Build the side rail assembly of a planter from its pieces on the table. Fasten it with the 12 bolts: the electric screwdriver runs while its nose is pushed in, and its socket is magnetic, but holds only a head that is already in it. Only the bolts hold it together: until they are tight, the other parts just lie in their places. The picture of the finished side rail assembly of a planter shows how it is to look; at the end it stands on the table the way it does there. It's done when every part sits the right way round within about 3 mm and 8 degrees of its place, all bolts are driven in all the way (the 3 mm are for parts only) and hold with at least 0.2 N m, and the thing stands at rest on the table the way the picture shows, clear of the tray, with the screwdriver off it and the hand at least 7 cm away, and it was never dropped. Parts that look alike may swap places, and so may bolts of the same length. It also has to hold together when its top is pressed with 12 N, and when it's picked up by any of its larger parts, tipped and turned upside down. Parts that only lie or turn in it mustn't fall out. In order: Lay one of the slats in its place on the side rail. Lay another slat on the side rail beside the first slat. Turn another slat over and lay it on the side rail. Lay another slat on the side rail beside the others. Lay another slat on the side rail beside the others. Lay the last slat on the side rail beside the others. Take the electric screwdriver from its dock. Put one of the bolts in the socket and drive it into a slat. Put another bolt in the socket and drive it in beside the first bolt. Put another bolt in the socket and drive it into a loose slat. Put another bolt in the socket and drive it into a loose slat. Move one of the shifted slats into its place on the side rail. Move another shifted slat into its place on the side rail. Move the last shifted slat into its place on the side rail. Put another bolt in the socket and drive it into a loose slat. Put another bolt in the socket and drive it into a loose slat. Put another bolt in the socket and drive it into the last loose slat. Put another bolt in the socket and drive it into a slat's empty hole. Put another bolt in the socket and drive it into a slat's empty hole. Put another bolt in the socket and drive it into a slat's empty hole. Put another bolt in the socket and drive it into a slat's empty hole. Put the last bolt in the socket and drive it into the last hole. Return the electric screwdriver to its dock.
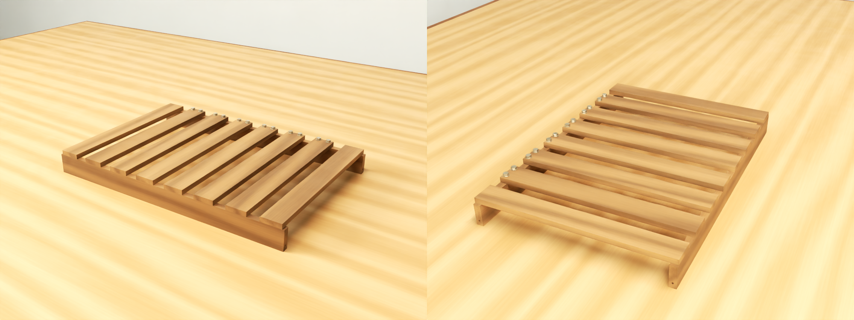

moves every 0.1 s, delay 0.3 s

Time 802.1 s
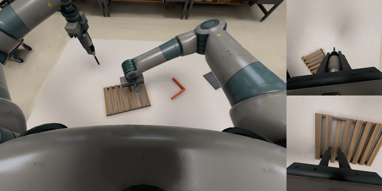C566 R480664333497599512403499476029e560568337 L419614372500600500506500600036e362562311

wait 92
R500501499501501500500
R500503500
R500505500
R500506500
R500507499500501500500
R500507499
R500507499
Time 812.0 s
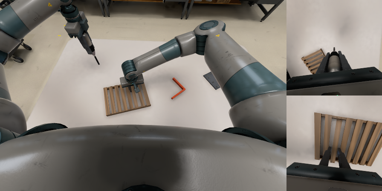C566 R480665333497599512403500477029e559568337 L419614372500600500506500600036e362562311

R499507500
R499507500
R500507500
R500506500
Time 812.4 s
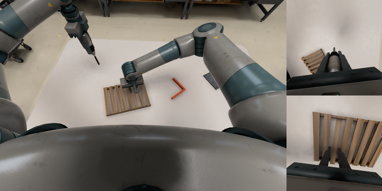C566 R479668333497599512402500478029e559570337 L419614372500600500506500600036e362562311

R501506500
R501505499
R501505499
R501504499
